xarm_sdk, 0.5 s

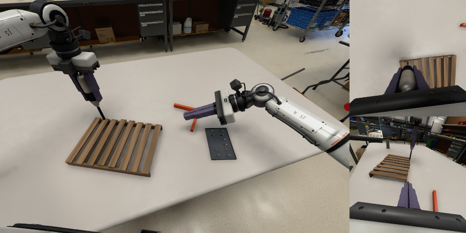R 525 0 98, 0 88 -48, 100 0 0, 2. L 529 367 155, -2 1 -100, 0 -100 -1, 36. Base. Head 6 48. Camera 148 8 509, 67 7 -74, 11 -99 0
right.set_servo_cartesian([524.6, -0.1, 97.9, 179.7, -61.6, 90.3])
right.set_gripper_position(12)
left.set_servo_cartesian([529.0, 366.8, 155.1, -179.6, 1.2, -0.2])
left.set_gripper_position(240)
base.move(0.0, 0.0, 0.0)
head.move(6.4, 48.0)

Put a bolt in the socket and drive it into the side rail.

right.set_servo_cartesian([524.6, 0.2, 97.6, 179.7, -61.6, 90.3])
right.set_gripper_position(0)
left.set_servo_cartesian([528.8, 367.8, 150.0, -180.2, 0.4, -0.2])
left.set_gripper_position(3)
base.move(-0.1, 0.0, 0.0)
